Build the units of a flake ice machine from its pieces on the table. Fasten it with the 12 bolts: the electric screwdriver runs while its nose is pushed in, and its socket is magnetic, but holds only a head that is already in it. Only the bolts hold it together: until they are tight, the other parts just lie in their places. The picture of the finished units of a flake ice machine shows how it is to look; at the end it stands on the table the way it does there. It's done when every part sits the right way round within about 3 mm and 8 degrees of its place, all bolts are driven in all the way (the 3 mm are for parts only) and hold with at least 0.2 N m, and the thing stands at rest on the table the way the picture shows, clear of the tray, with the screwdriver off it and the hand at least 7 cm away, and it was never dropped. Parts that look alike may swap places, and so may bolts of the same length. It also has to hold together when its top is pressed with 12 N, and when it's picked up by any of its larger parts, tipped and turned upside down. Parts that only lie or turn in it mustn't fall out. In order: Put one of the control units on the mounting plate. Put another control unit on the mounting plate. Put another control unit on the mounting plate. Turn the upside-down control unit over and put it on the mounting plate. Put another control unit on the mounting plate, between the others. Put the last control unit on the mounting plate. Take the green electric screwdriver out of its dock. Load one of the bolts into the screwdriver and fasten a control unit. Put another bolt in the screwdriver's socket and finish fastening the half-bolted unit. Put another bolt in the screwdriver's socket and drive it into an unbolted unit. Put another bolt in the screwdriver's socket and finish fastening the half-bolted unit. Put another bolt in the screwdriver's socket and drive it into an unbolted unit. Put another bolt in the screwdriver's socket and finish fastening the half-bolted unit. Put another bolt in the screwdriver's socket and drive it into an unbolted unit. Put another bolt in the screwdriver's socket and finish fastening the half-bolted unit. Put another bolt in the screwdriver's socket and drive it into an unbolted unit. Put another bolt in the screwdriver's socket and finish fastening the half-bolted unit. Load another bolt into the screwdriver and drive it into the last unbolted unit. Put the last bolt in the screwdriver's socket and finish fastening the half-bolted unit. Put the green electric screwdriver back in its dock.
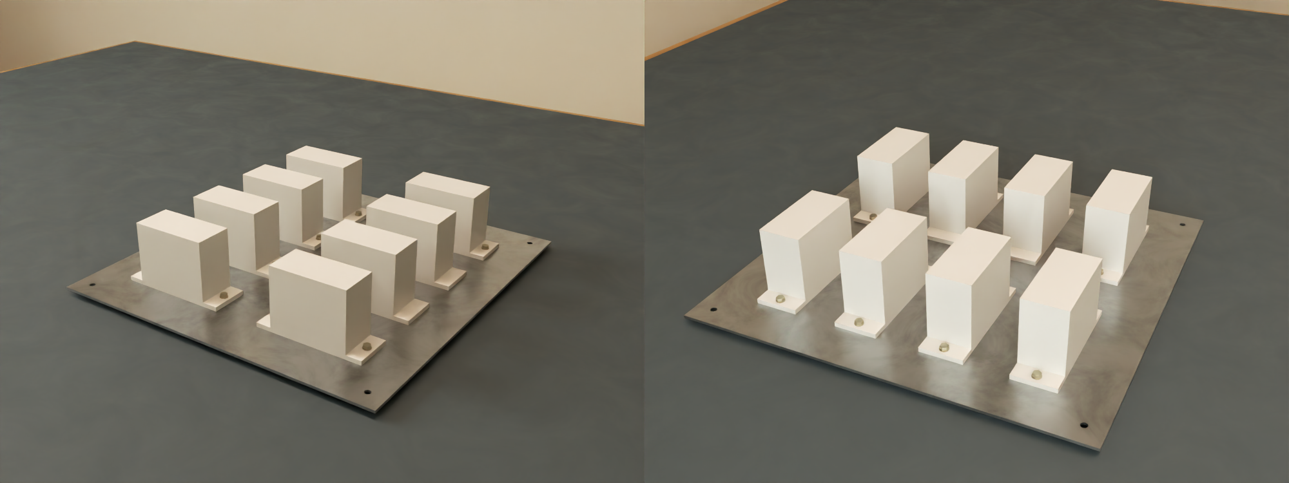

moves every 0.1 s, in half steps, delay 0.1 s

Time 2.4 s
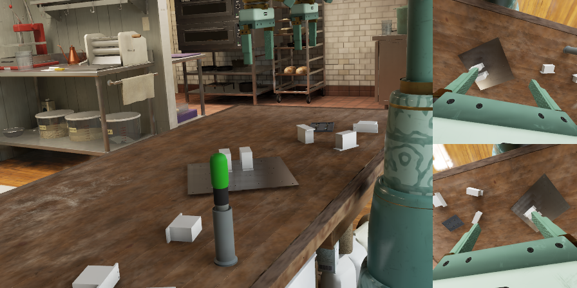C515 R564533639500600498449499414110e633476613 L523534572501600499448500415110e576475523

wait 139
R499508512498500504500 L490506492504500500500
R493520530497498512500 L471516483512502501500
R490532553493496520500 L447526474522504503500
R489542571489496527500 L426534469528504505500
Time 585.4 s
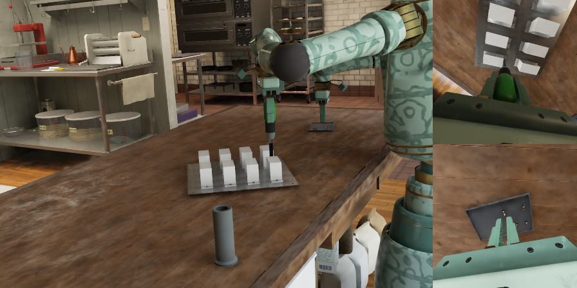C515 R598616747500600498472498404009e670550738 L531580604498600500494500600034e538531532

hold
hold
hold
hold
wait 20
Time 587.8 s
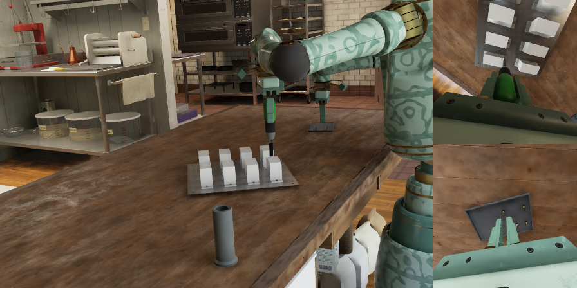C515 R598616747500600498472498404009e670550738 L531580604498600500494500600034e538531532

hold
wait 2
L502496500498500498500
hold
hold
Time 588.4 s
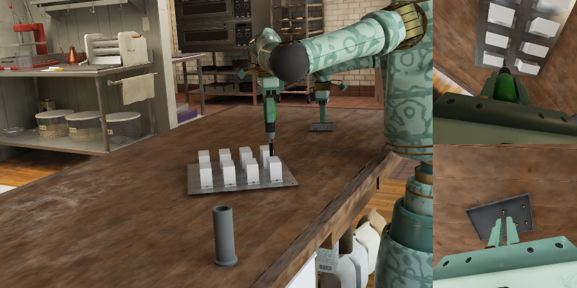C515 R598616747500600498472498404009e670550738 L531580604499600500494500600034e538531532

L502498498
hold
hold
hold
L502500498
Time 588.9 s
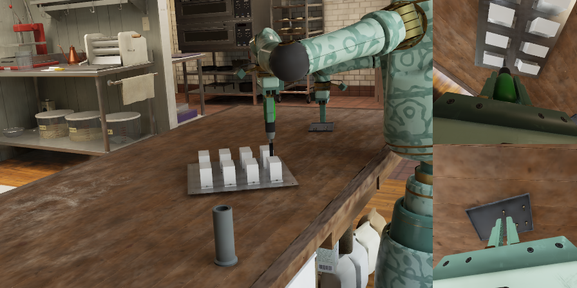C515 R598616747500600498472498404009e670550738 L531580604499600500494500600034e538531532

L502504498
L502508498
L502510498
hold
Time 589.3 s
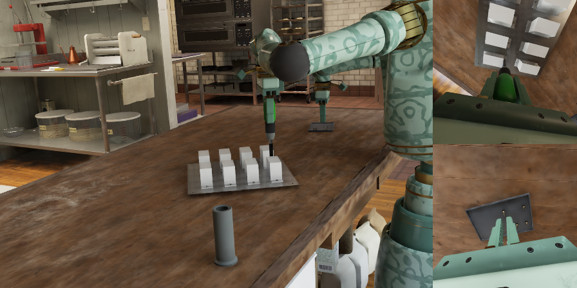C515 R598616747500600498472498404009e670550738 L531581604498600500494500600034e538532532

hold
hold
hold
hold
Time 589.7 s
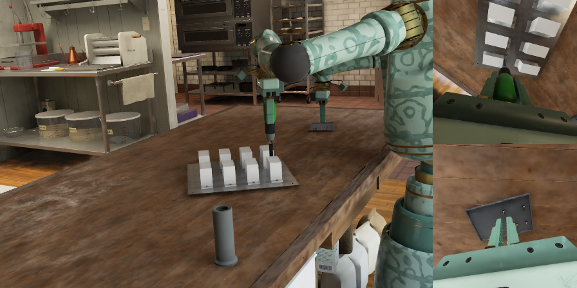C515 R598616747500600498472498404009e670550738 L531581604498600500494500600034e538532532

L502506498
hold
hold
L502508498
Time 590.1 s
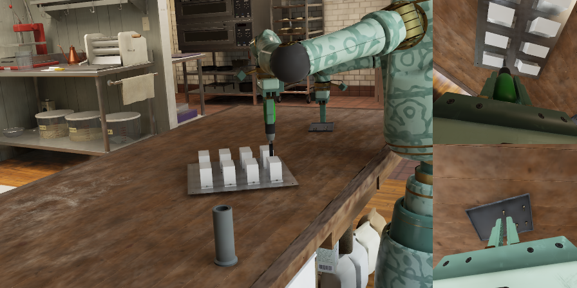C515 R598616747500600498472498404009e670550738 L531582604498600500494500600034e538532532

hold
hold
hold
L502508498
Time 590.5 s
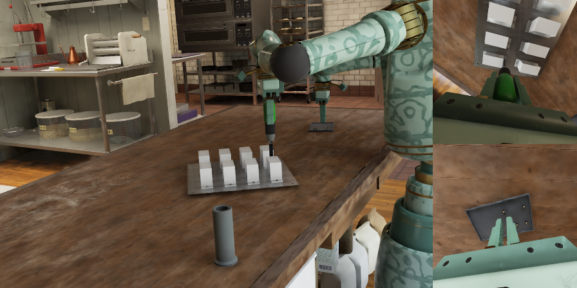C515 R598616747500600498472498404009e670550738 L531582604498600500494500600034e538532532

hold
hold
R500502498
R500508498
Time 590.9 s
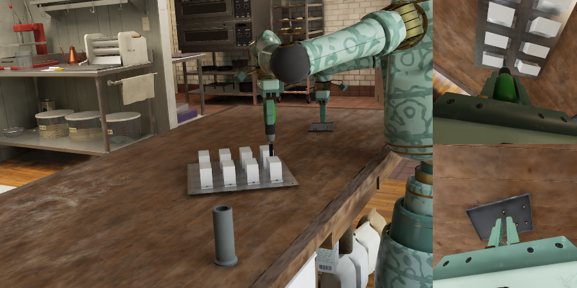C515 R598616747500600498472498404009e670550738 L531582604498600500494500600034e538532532

R500510498 L502508498
R502510498
R502510500
R502512500
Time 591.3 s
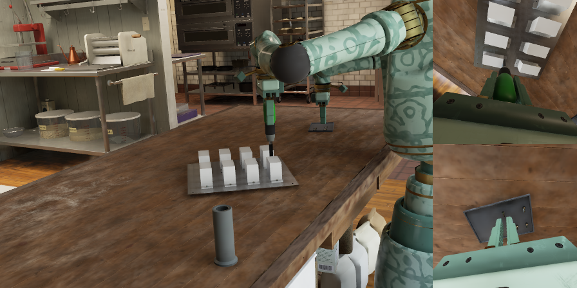C515 R598619746500600498472498404009e670551737 L531582604498600500494500600034e538532532

R500512500 L502508498
R500510498
R500508498
R500508498
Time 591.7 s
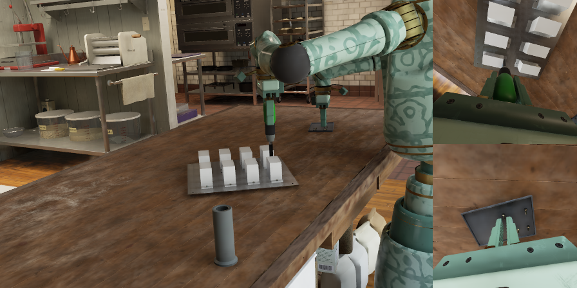C515 R599621746500600498472498404009e670552737 L531582604498600500494500600034e538532532

R500506500 L502508498
R500504498
R500504498
hold
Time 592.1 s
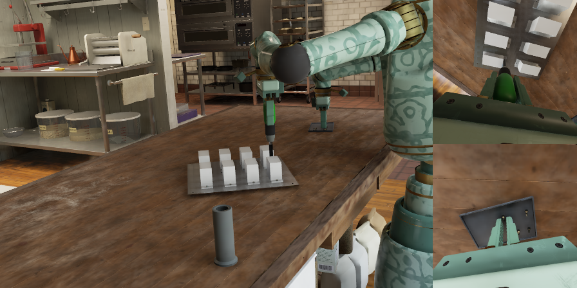C515 R599622746500600498472498404009e670552737 L531582604498600500494500600034e538532532

R500504500 L502508498
R500500500
hold
hold
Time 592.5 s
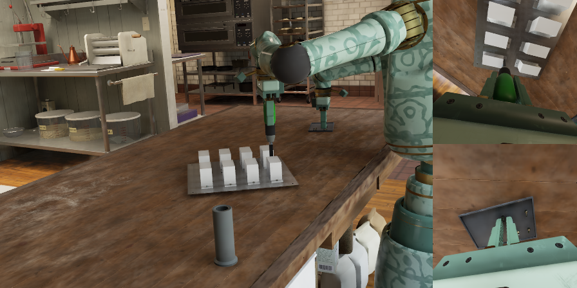C515 R599622746500600498472498404009e670552737 L531583604498600500494500600034e538532532

hold
hold
hold
R500500500500498500503
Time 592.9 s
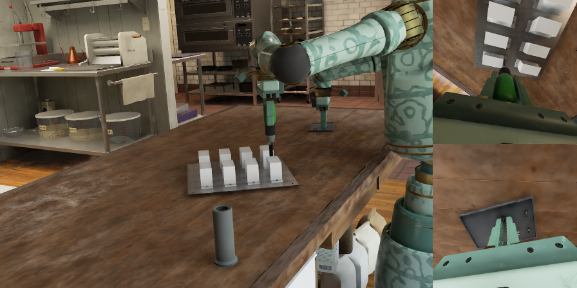C515 R599622746500600498472498404009e670552737 L531583604498600500494500600034e538532532

R498500500500498500503 L502508498
R498500500500500500495
hold
R502500500
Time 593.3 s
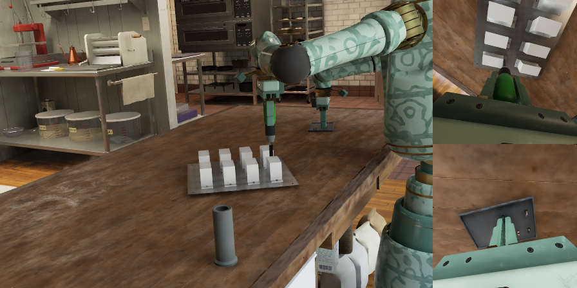C515 R598622746500600498473498404005e670552737 L531583604498600500494500600034e538533532

L502508498
R504500498
R506500498
R506500498
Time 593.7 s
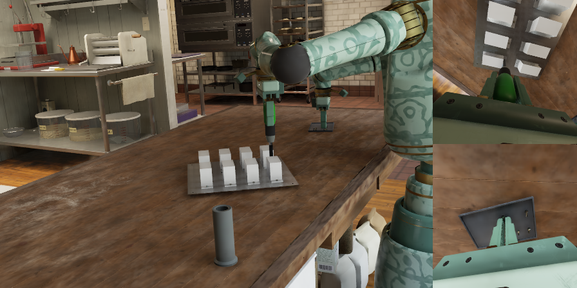C515 R599622746500600498473498404005e670552737 L531583604498600500494500600034e538533532

hold
R502500500500500500495
L502508498
hold
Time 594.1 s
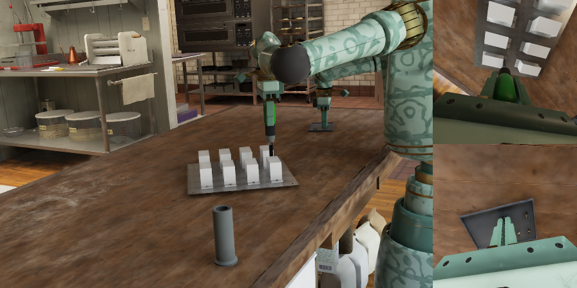C515 R599622746500600498473498404002e671552737 L531583604498600500494500600034e538533532

hold
hold
hold
hold
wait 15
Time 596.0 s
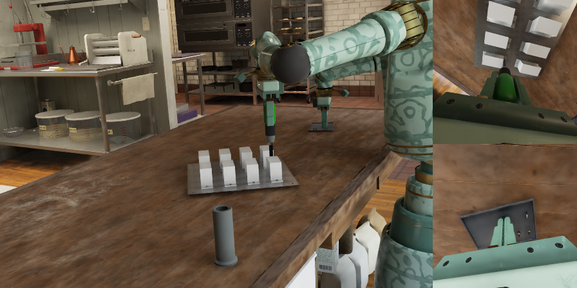C515 R600622746500600498473498404002e671552737 L531583604498600500494500600034e538533532

hold
hold
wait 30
R500494498500502500500 L502500500
R496480496500504498500 L502478502
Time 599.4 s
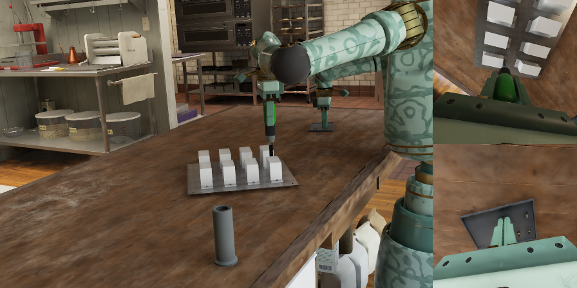C515 R600622746500600498472498404002e671552737 L531582604498600500494500600034e538532532

R492468492498510494500 L502454510500500498500
R485466485495520488500 L507426526
R481470481495528484500 L516414547504498498500
R477476479493530482500 L529418567512492495500
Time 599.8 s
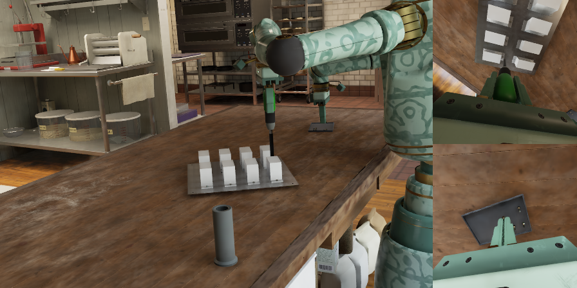C515 R597616743507600495460498409002e665550738 L533569609500600501493499600034e535525538

R477478475491532482500 L540428580520488493500
R477480473489532482500 L548440588524486491500
R475480473489532484500 L552452592524484491500
R473482473487532485500 L553464598524484491500
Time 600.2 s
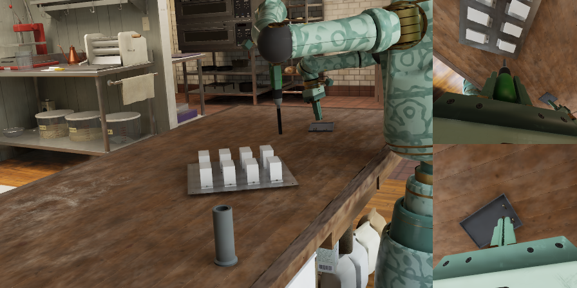C515 R592612739516598486441498419002e657549737 L541558625504599514484487598034e532521546

R473486471487530487500 L553472602526484493500
R473488471487530487500 L553482604526482493500
R473488469485532487500 L553494606526482493500e500530574
R471488469485532489500 L551504608526482495500
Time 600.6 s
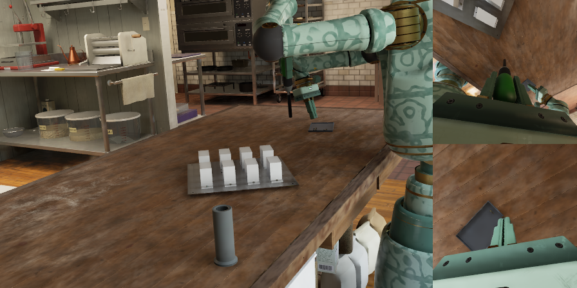C515 R587609733522594473424499435002e647547735 L552553647506595531471472592034e530521561

R469488471486532491500 L549516606528482497500
R471486469484532493500 L547526600528482497500
R470486467482532493500 L540532590526482497500
R470488467482530493500 L532538579524482497500
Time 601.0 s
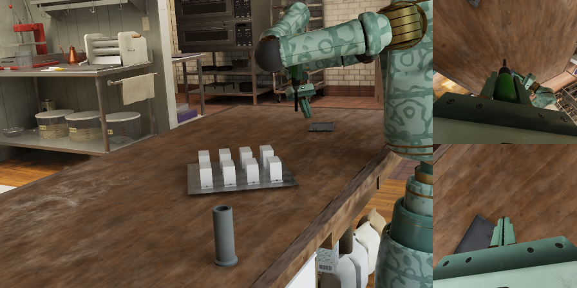C515 R579607725519587455409498458002e638545732 L563558671503587550457456579034e533532580

R468490467482530493500 L519540563518486499500
R468492467482532495500 L510540546512492499500
R466494466482532495500 L503530528
R468494465482532497500 L501514512
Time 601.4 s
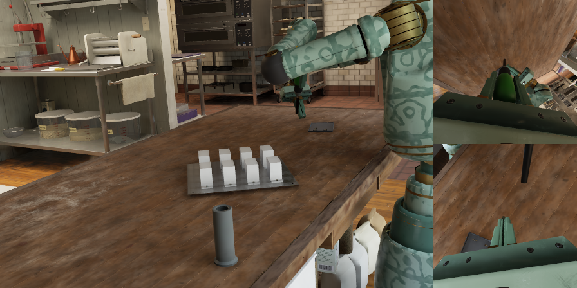C515 R573605718511579440402498480002e633546729 L565567682500582557452450572034e537541586

R470494465484530499500
R477494469484526499500
R481496473488520499500
R485500475492514500500
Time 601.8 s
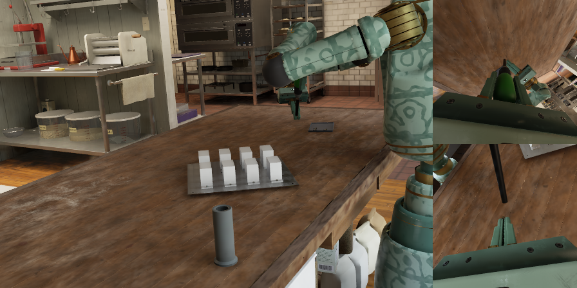C515 R568604712501572431400499497002e633548728 L565567682500582558452450572034e538542586

R491502478496508502500
R497500488
hold
hold
